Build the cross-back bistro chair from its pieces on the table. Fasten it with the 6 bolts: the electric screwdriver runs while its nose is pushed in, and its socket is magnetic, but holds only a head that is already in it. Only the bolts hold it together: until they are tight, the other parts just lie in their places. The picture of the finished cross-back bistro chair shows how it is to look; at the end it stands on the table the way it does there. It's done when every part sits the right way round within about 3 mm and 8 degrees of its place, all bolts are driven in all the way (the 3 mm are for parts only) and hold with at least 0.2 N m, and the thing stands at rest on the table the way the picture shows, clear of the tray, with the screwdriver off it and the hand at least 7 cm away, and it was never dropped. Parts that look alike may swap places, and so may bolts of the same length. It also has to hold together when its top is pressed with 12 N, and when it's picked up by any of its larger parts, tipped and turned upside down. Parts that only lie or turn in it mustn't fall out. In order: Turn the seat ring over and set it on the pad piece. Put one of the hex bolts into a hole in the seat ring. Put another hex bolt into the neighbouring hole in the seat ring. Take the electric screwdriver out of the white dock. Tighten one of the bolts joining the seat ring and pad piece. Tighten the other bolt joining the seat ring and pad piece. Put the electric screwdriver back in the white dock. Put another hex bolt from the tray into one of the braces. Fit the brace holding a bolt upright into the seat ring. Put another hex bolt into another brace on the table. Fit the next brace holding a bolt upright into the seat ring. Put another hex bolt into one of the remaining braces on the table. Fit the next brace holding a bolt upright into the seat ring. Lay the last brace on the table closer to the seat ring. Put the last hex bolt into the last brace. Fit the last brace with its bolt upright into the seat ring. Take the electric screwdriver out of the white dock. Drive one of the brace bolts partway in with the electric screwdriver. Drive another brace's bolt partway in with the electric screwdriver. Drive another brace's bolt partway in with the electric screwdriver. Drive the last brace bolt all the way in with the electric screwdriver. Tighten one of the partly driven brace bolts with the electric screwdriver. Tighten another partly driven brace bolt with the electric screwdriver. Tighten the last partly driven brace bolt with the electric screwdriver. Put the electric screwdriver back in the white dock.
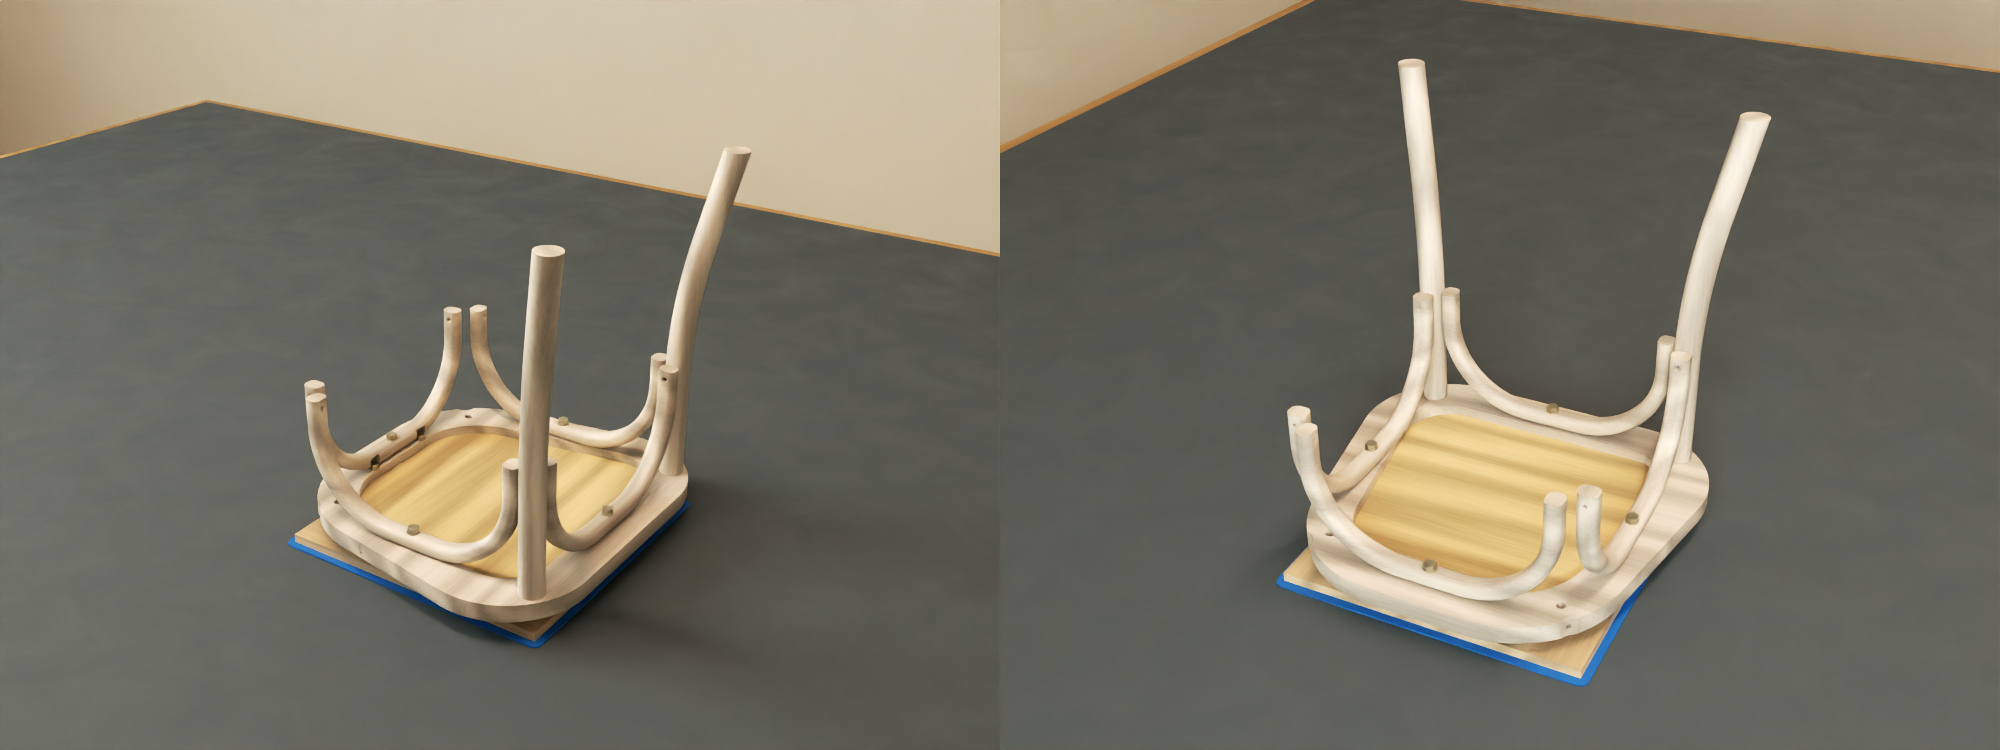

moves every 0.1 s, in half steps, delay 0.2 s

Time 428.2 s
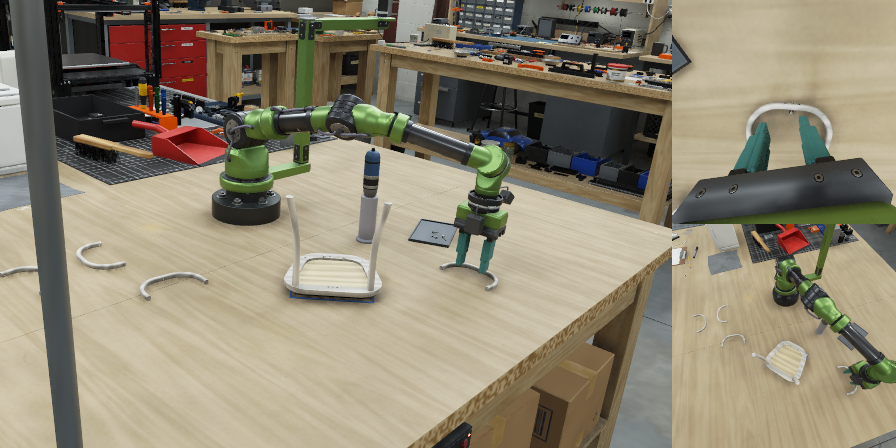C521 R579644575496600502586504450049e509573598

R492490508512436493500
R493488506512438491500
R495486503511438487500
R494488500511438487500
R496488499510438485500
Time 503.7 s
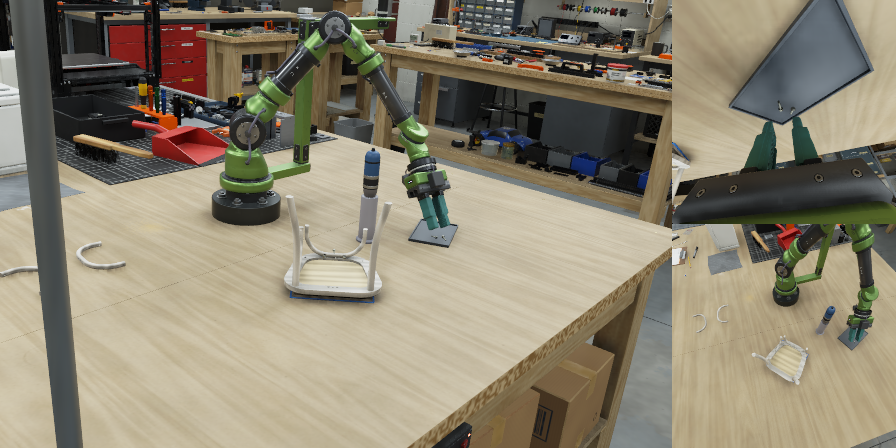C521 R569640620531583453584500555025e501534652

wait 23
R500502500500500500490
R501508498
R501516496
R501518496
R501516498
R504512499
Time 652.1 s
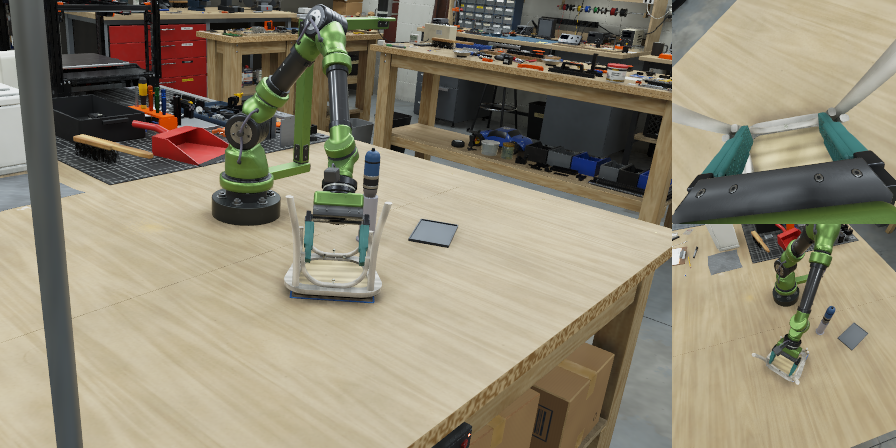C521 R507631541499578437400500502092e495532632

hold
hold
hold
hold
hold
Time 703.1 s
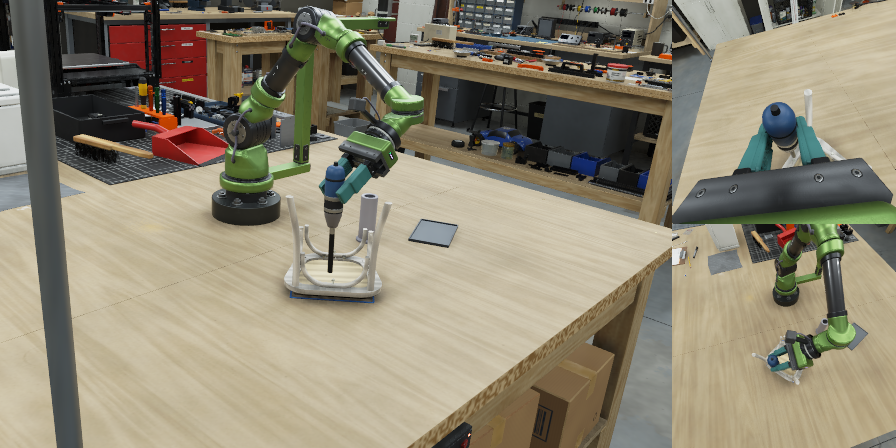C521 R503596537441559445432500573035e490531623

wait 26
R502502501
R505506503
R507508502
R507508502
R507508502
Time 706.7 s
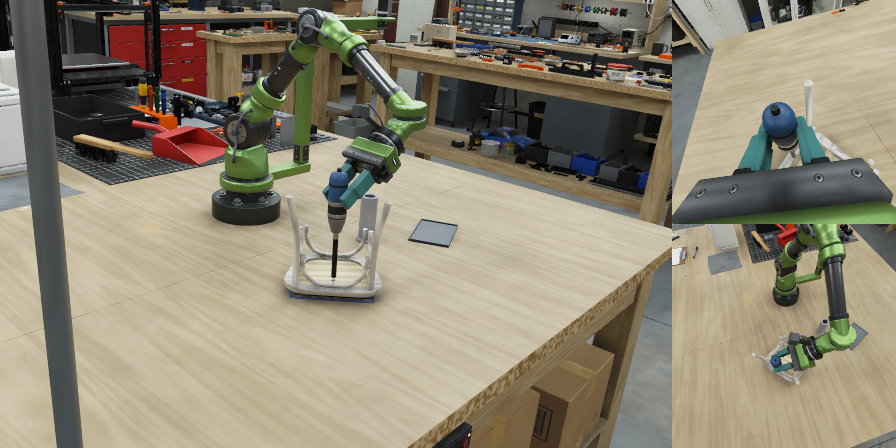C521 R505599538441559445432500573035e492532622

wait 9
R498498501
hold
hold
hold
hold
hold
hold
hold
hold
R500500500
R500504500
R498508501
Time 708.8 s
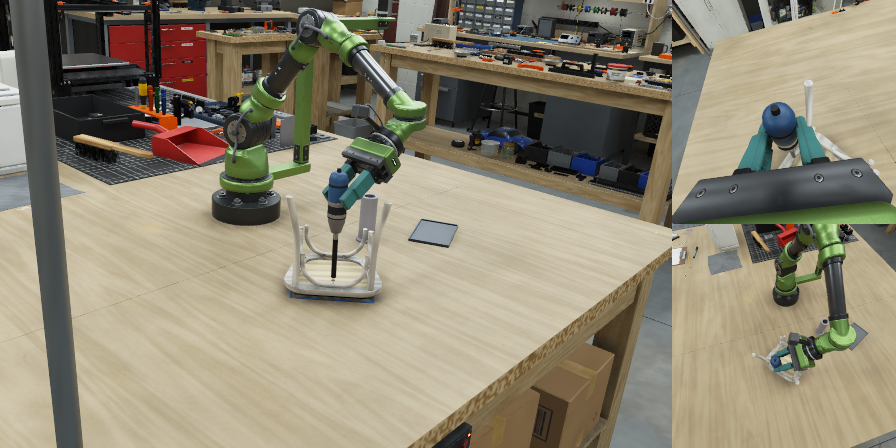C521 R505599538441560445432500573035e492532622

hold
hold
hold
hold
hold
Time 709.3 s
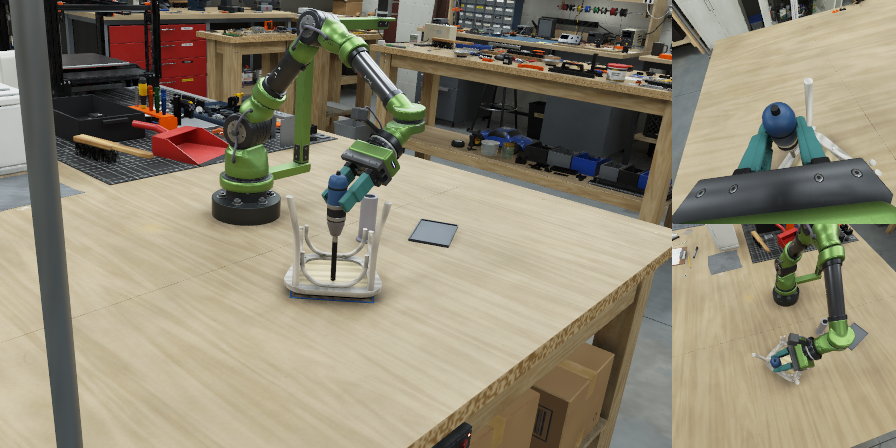C521 R505600538441559445432500573035e492532622

hold
hold
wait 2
R502500499
R501500498
hold
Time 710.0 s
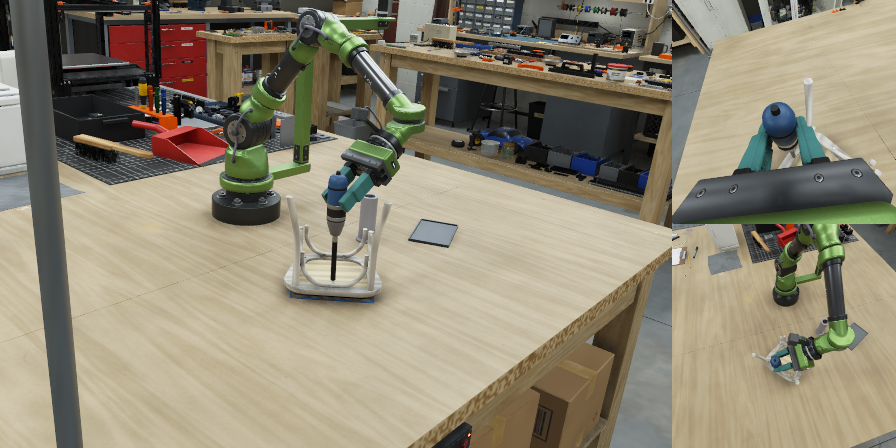C521 R504600538441559445432500573035e492532622

hold
hold
hold
hold
hold
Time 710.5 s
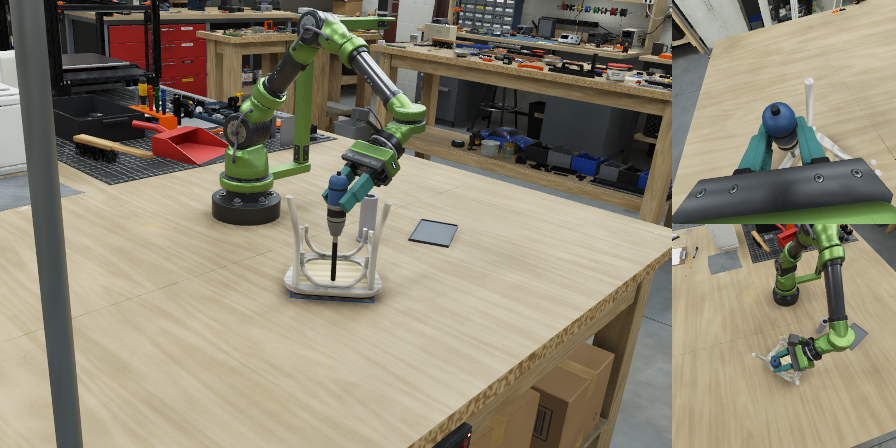C521 R505600537441560445432500573035e492533622

hold
hold
hold
hold
R502500499
hold
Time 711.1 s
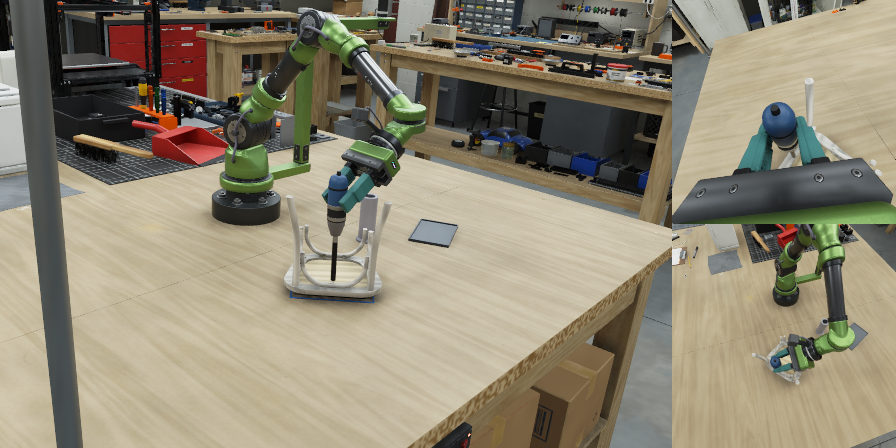C521 R505600537441560445432500573035e492533622

hold
R502498499
hold
hold
hold
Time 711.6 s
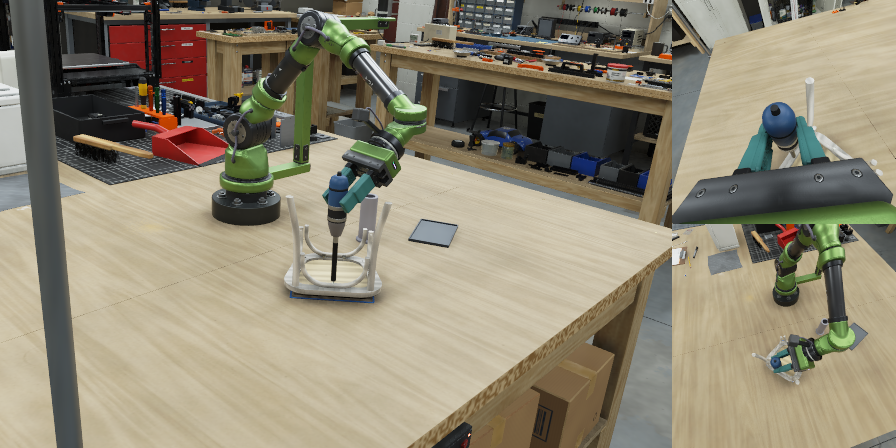C521 R505600537441559445432500573035e493533622

R500498500
hold
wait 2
R500502500
R500508500
R500512500
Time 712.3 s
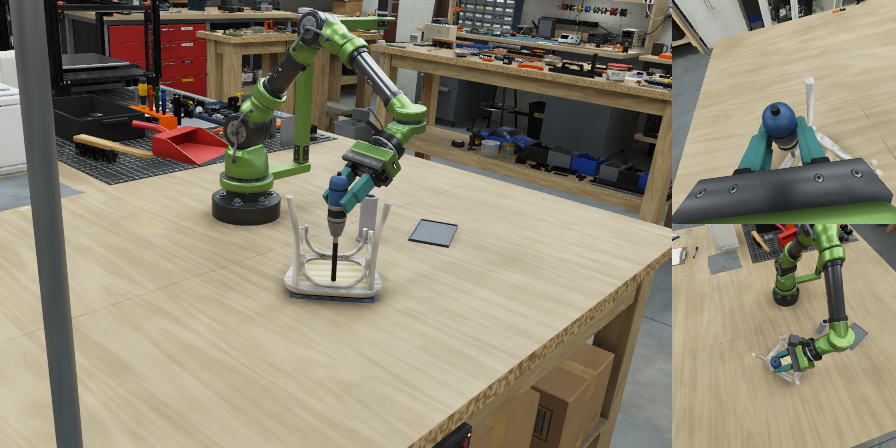C521 R505600537441559445432500573035e493533622

hold
hold
hold
R500508500
hold
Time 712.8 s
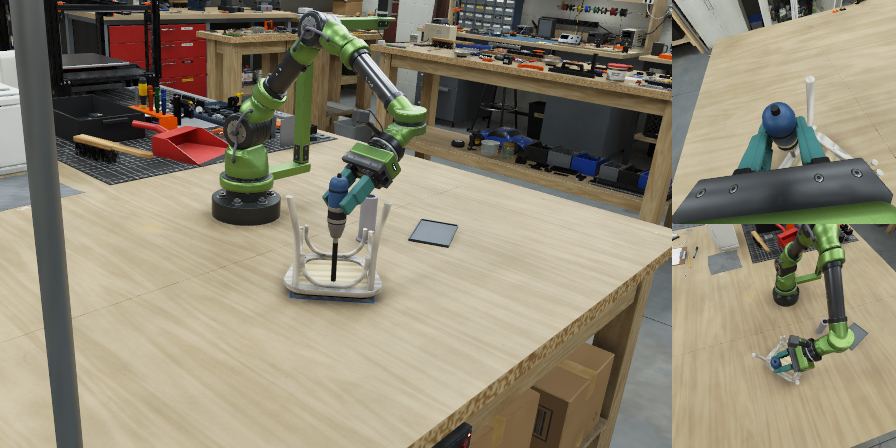C521 R505601537441559445432500573035e493533622

hold
R500508500
hold
hold
R500508500
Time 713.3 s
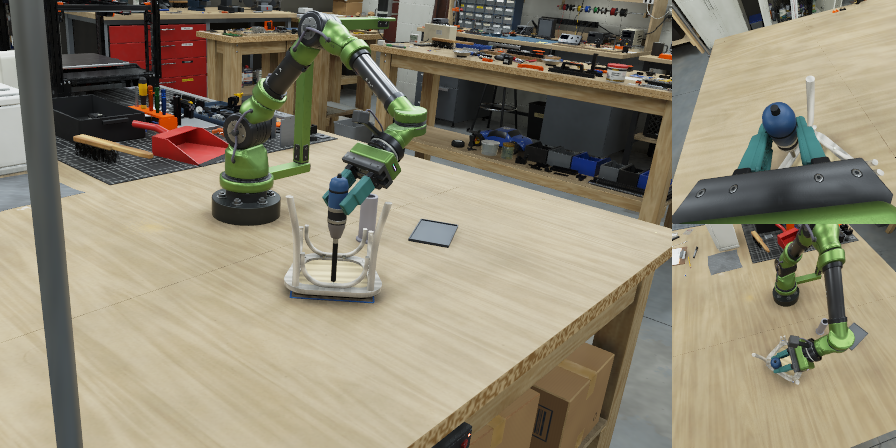C521 R505601537441559445432500573035e493533621

hold
hold
R500508500
hold
hold
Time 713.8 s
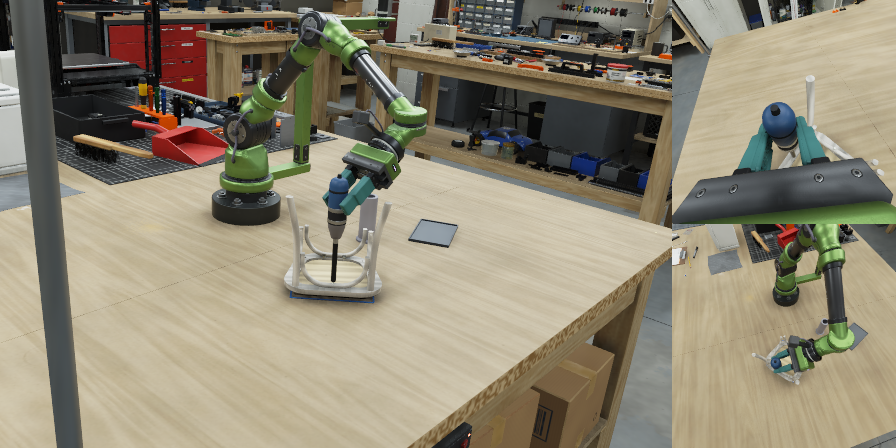C521 R505601537441559445432500573035e493533621

R500508500
hold
hold
R500508500
hold
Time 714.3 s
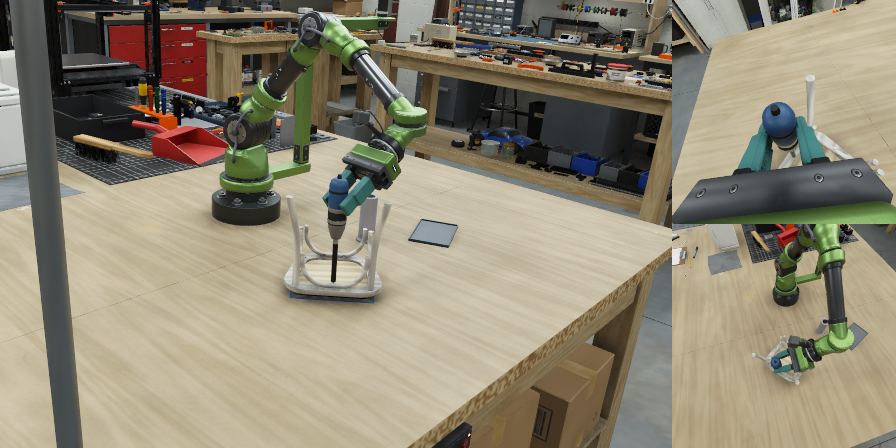C521 R505602537441559445432499573035e493533621

hold
hold
hold
hold
hold
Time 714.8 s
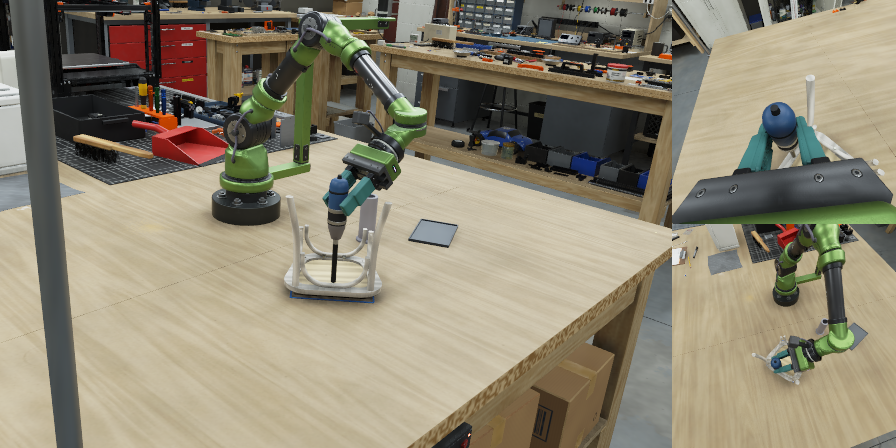C521 R505602537441559445432499573035e493533621

Re508504506
R500504500499496498500
R500500500499488498500
R500496500499488498500
R502492499
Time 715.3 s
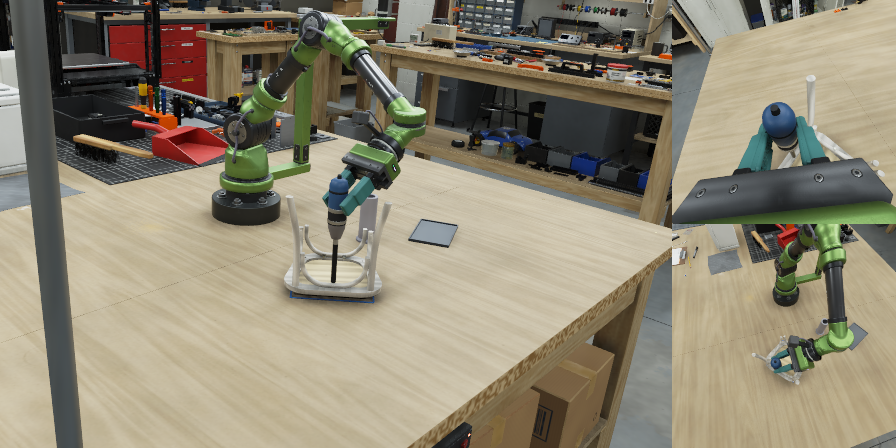C521 R505602537442559444430500571035e494533622

R502484499
R502476499
R501472502
R501468502
R502466501
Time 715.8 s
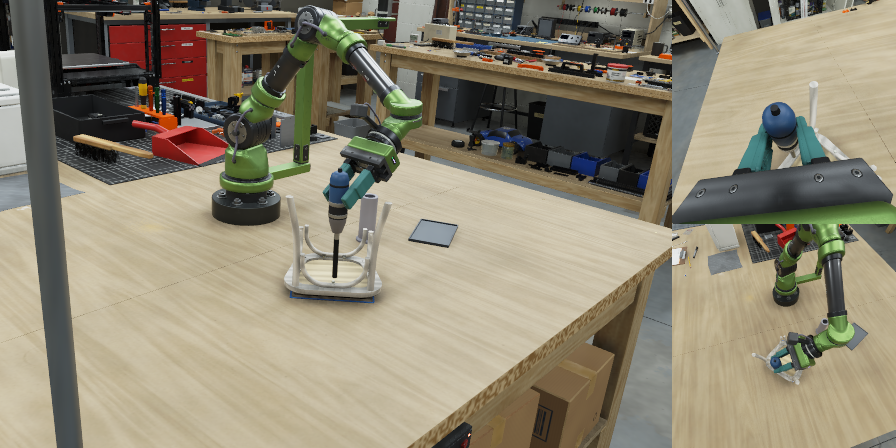C521 R505598537445560442427500569035e491531624

R500468500
R500476500
R500484500
R500492500
hold
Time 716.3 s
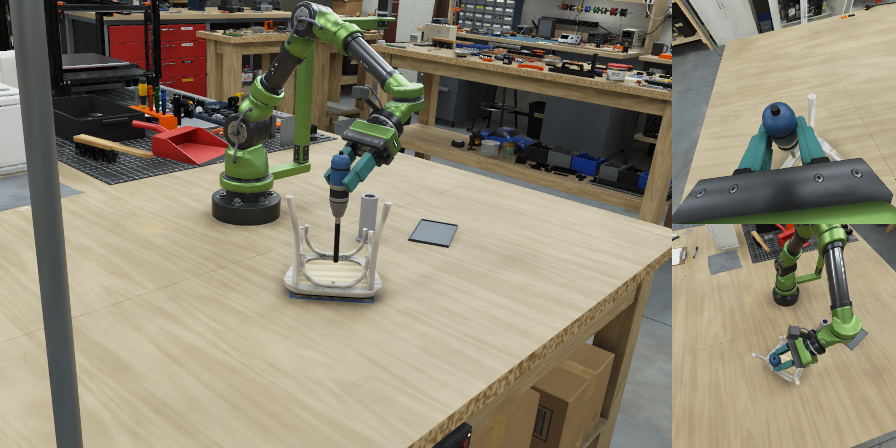C521 R505591537445560442427500569035e489529626

R500498500
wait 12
R498498501
R490498509
R480496518
R467500530
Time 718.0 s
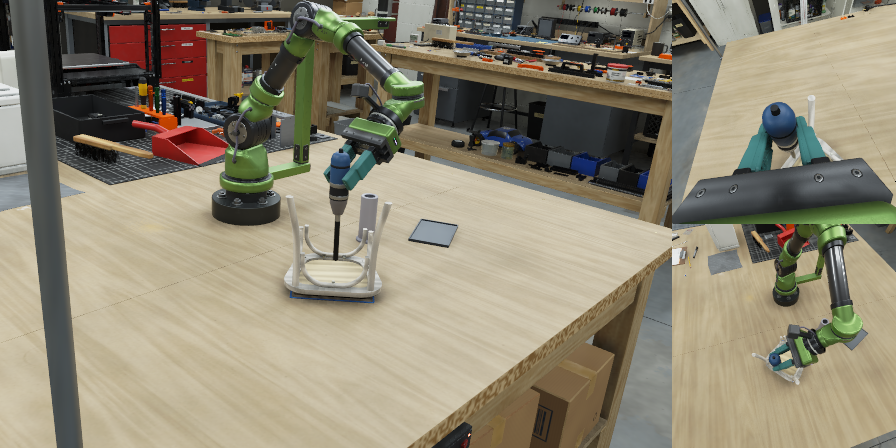C521 R505590537445560442427500569035e488529626

R455504541
R447506551
R445506556
R448510547501500502500
R459514534
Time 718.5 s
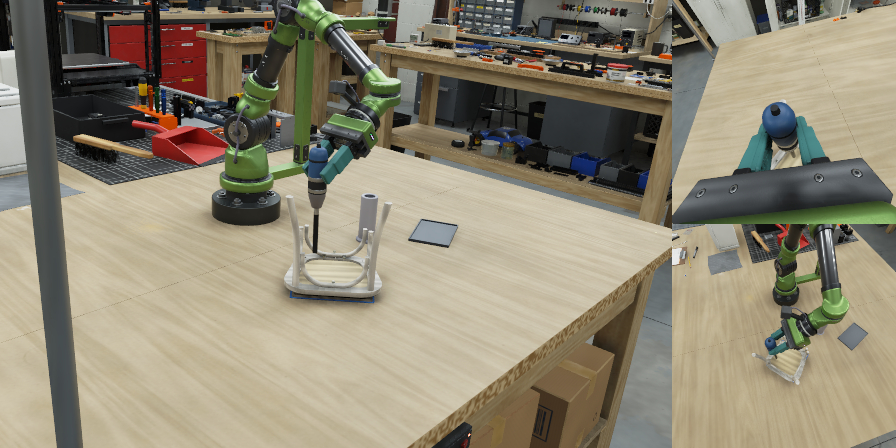C521 R494591548445560441427501568035e479523632

R476518519
R491520506
R498514501500500500500
hold
hold
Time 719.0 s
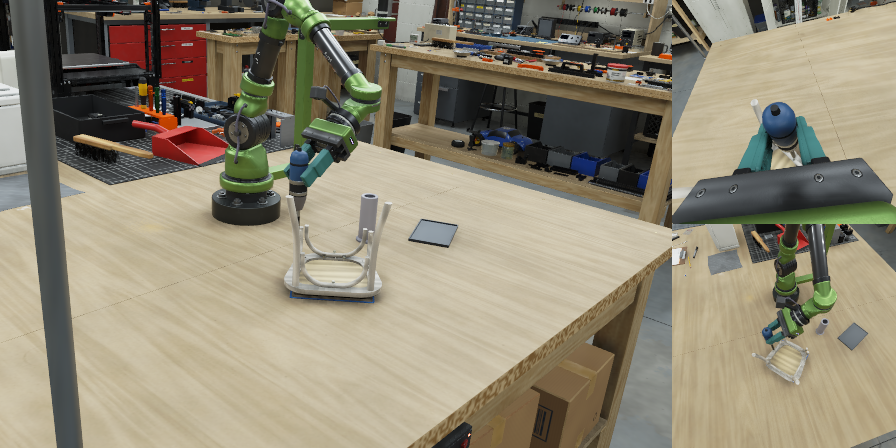C521 R486595554445559441427500568035e472520636

hold
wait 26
R502504501
R504508501
R506510500
R504510501
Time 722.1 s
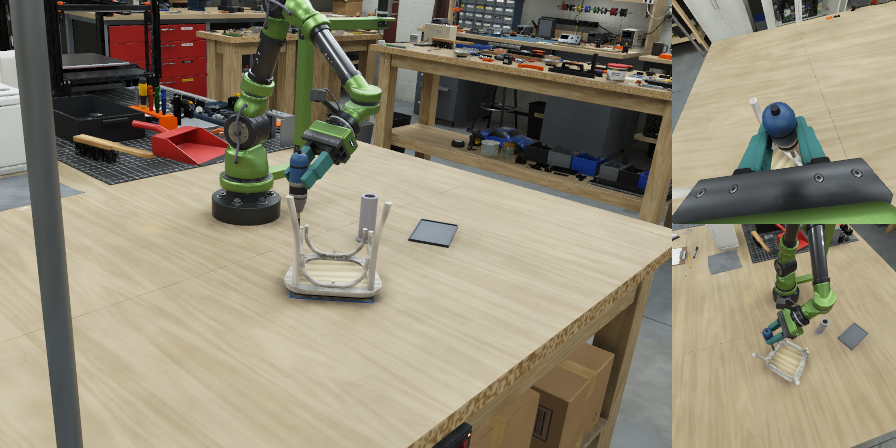C521 R486596554445560441427500568035e472520636

R505508503
R503506503
R502504501
R501502502
hold
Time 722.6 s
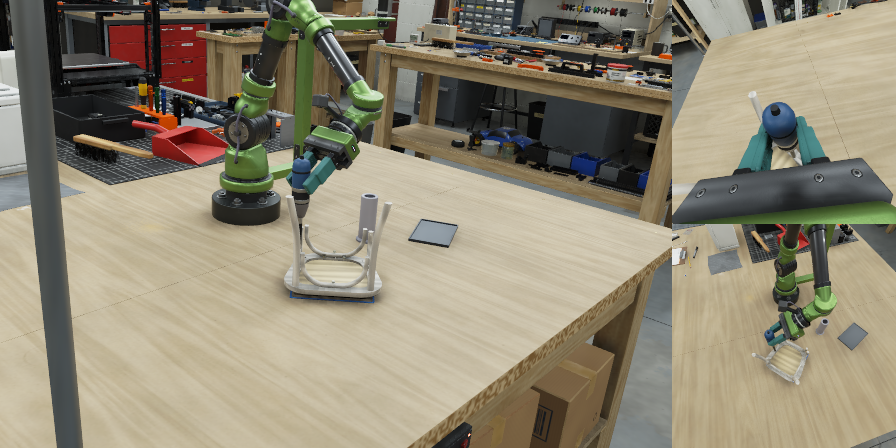C521 R487599555445560441427500568035e474521635

R500500500
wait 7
R500496500
R500494500
R502496499
hold
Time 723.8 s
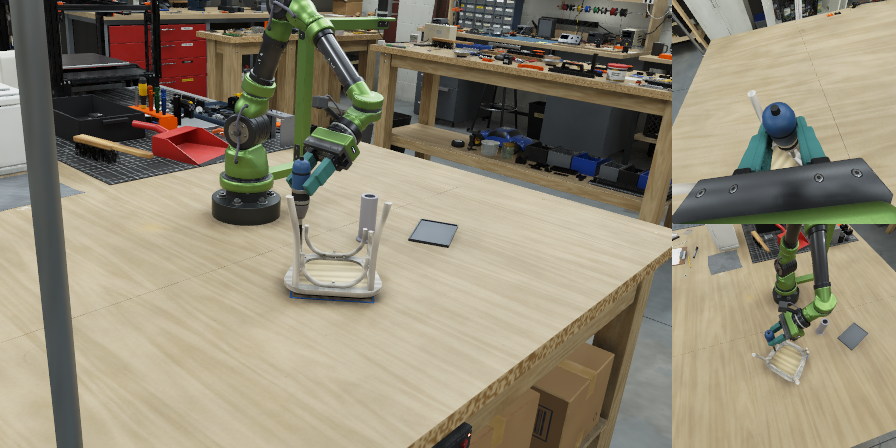C521 R487599555445560441427500568035e475521635

hold
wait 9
R498498501
hold
R498500501
hold
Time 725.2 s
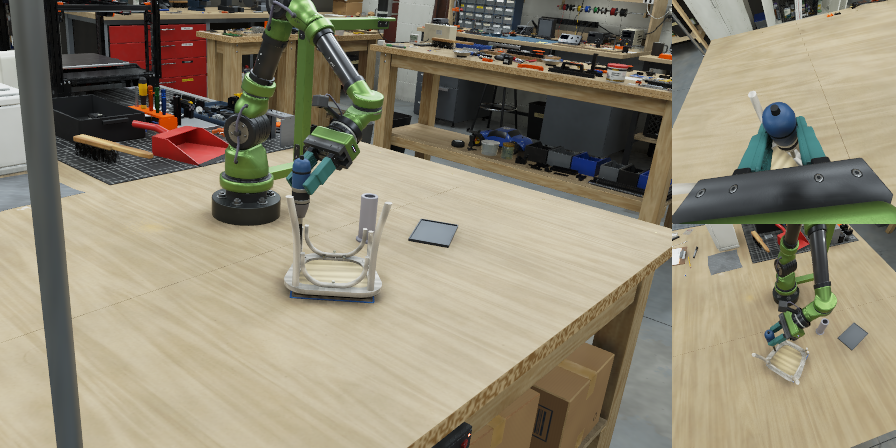C521 R487599555445560441427500568035e474521635

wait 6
R501500502
R501504502
hold
R500502500
hold
hold
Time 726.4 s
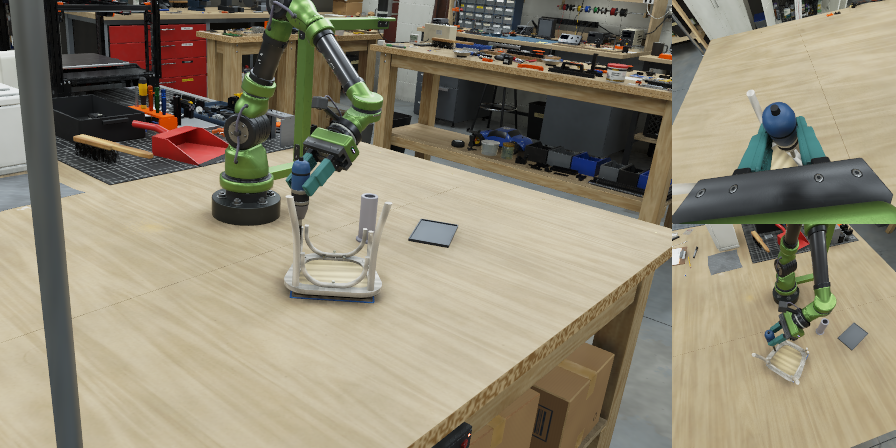C521 R487600555445560441427500568035e475521635

hold
hold
hold
hold
hold
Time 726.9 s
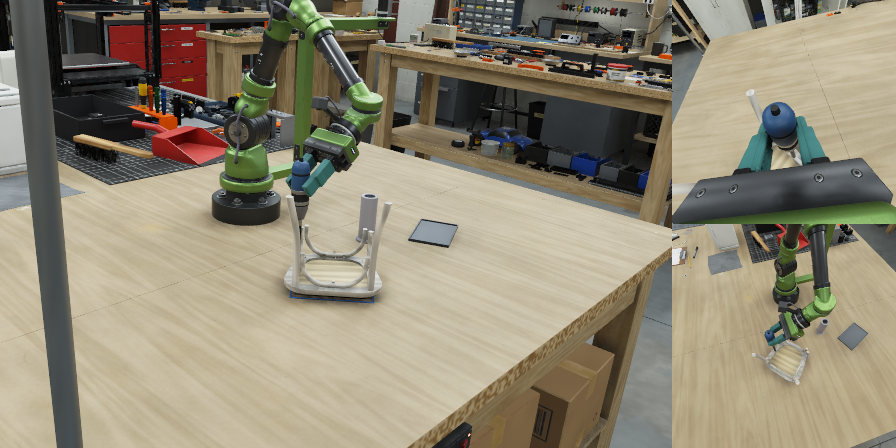C521 R487600555445560441427500568035e475521635

hold
hold
R501498502
hold
hold
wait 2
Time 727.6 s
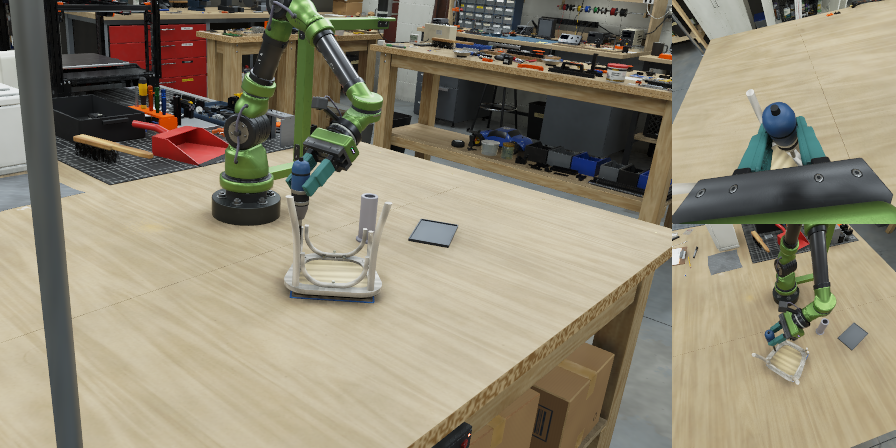C521 R487600555445560441427500568035e475521635

hold
hold
hold
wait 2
R500502500
R500504500
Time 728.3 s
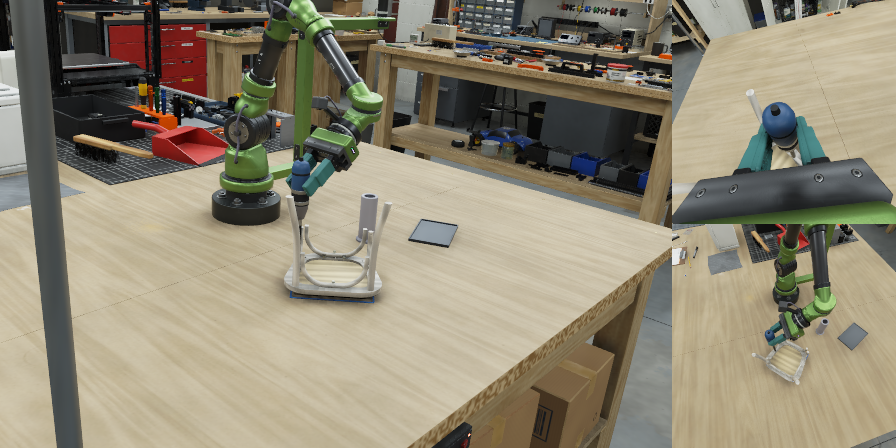C521 R487600555445560441427500568035e475521635

R500506500
R500506500
hold
hold
R500506500
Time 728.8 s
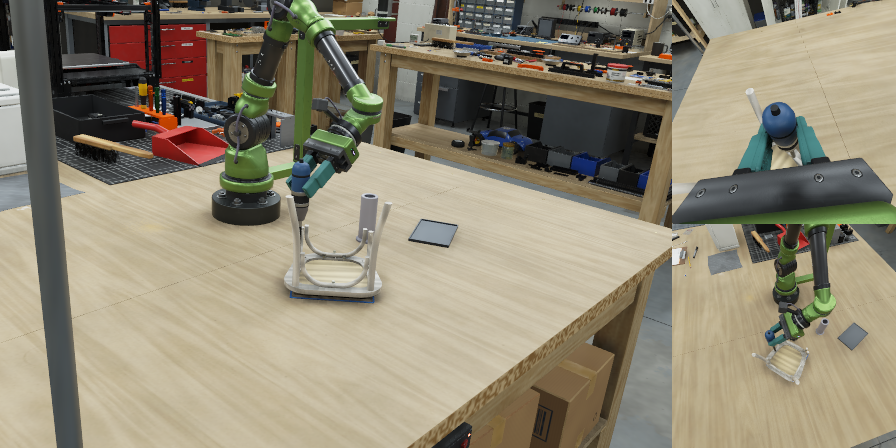C521 R487601555445560441427500568035e475521635

hold
R498504501
R498504501
hold
hold
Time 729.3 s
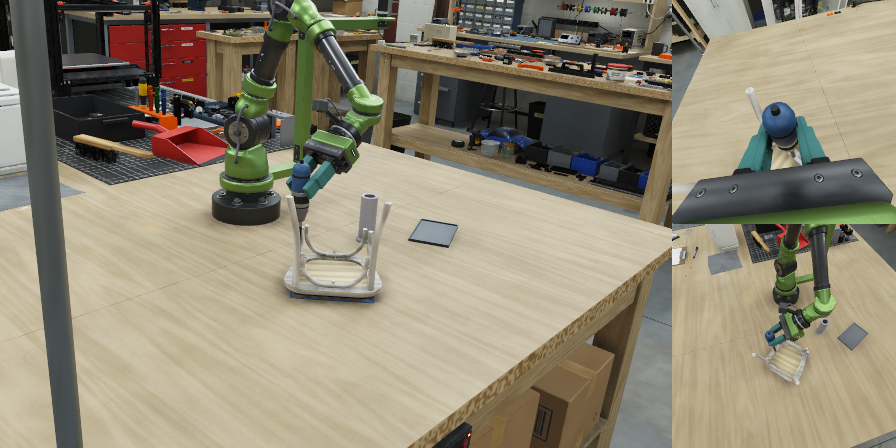C521 R487601555445559441427500568035e475521635

hold
hold
hold
hold
hold
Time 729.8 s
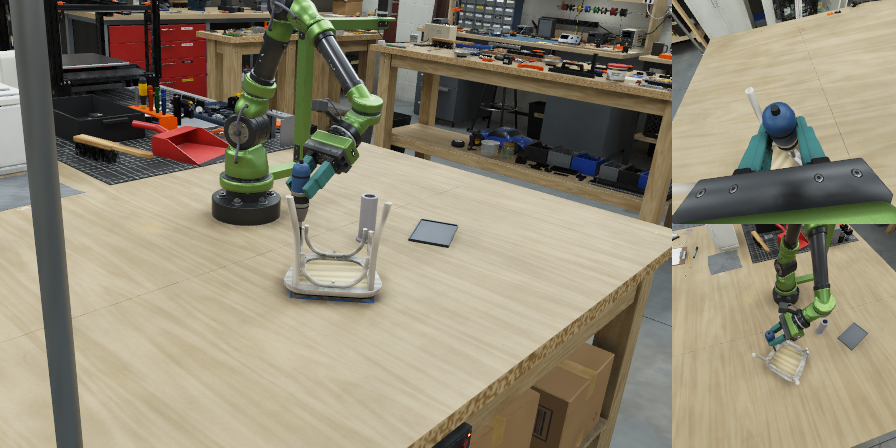C521 R487601555445560441427500568035e475521635

R500506500
hold
hold
hold
hold
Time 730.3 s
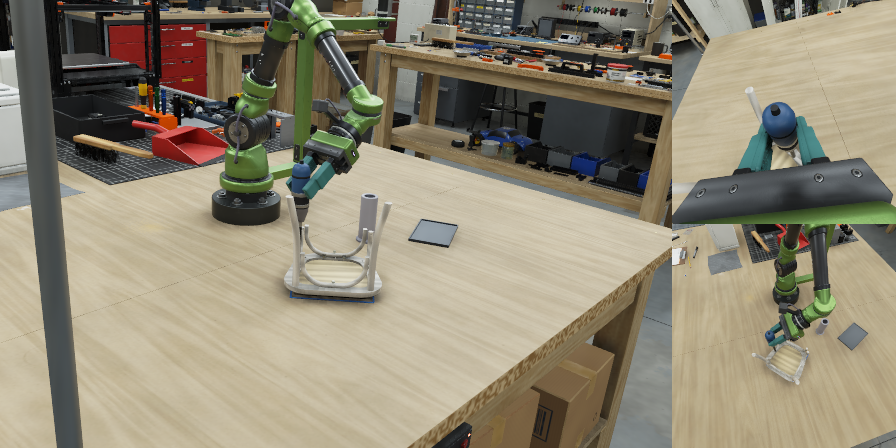C521 R487601555445559441427500568035e476521634

R498506501
hold
hold
hold
R500506500
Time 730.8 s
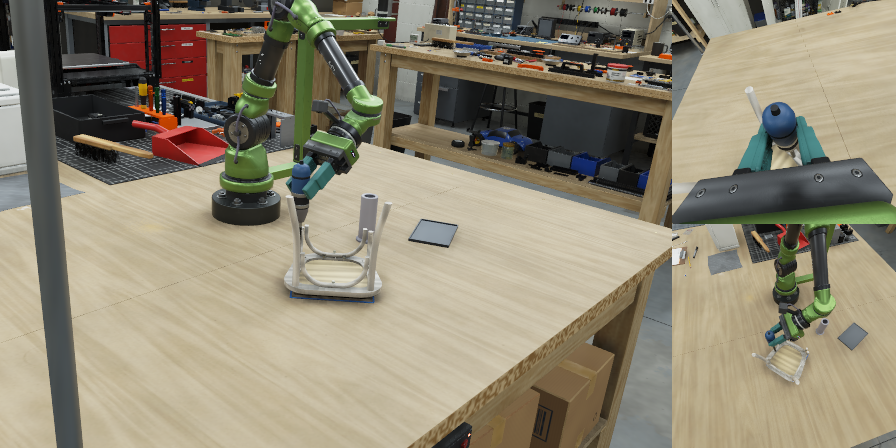C521 R487601555445559441427500568035e476521634

hold
R498506501
hold
hold
hold
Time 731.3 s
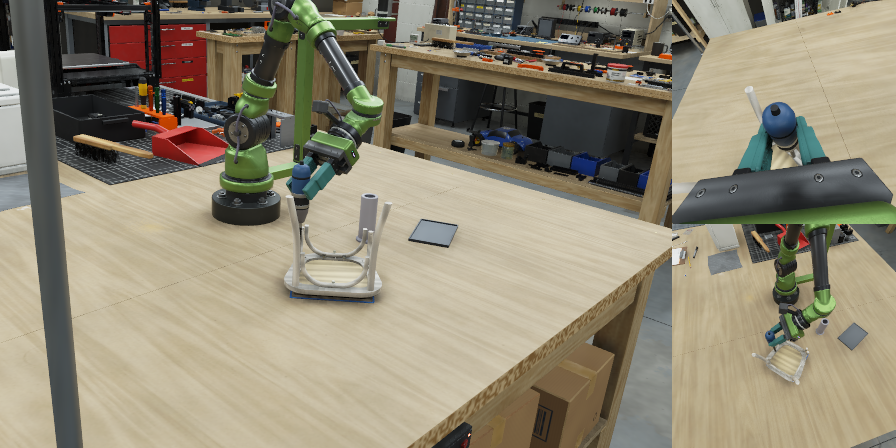C521 R487602555445559441427500568035e476521634

hold
R500506500
hold
hold
hold
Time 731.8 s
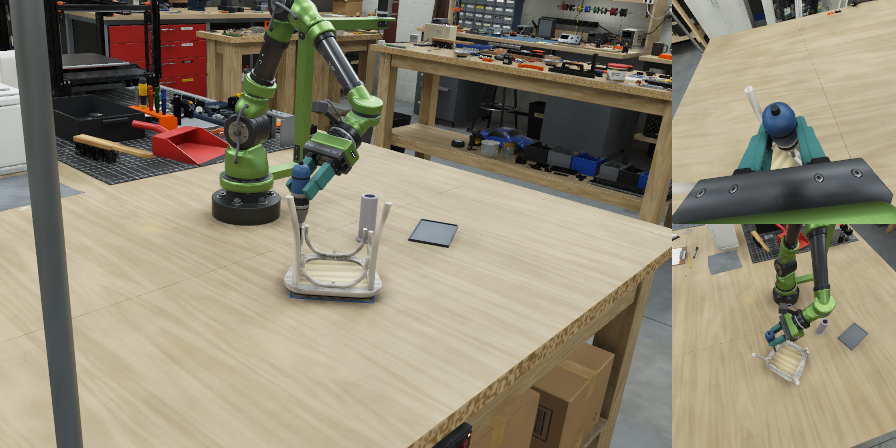C521 R487602555445559441427500568035e476521634

hold
R498506501
hold
hold
hold
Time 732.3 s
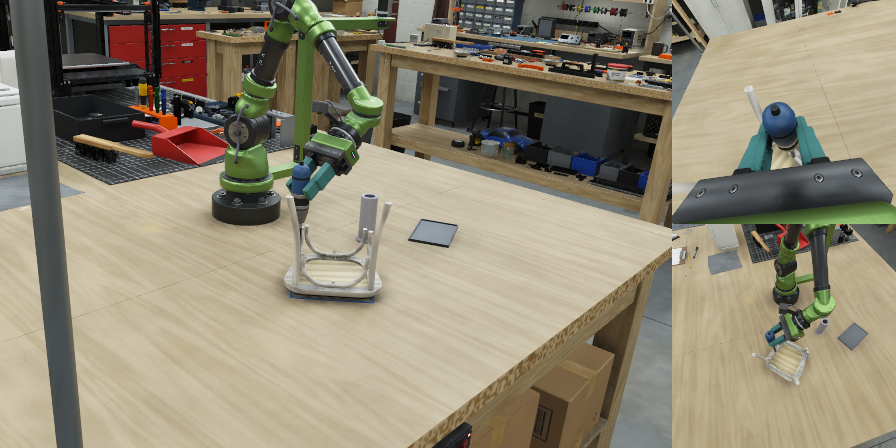C521 R487602555445559441427500568035e476521634

hold
hold
hold
hold
R498506501
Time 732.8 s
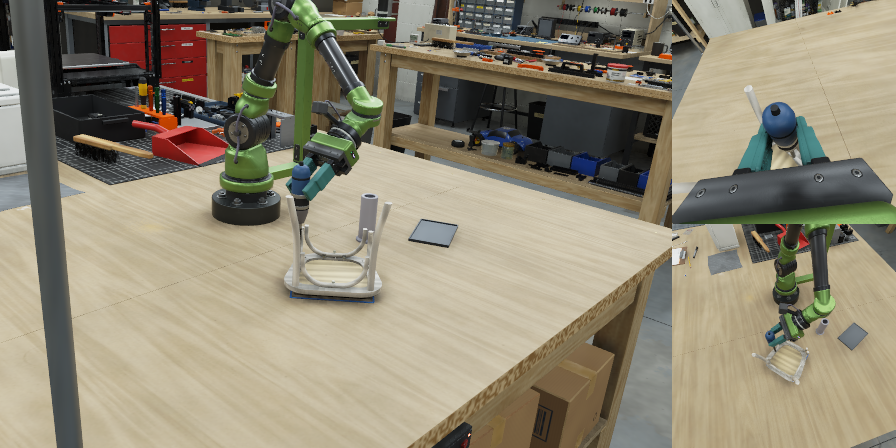C521 R487602555445559441427500568035e476521634

hold
hold
hold
hold
R500506500
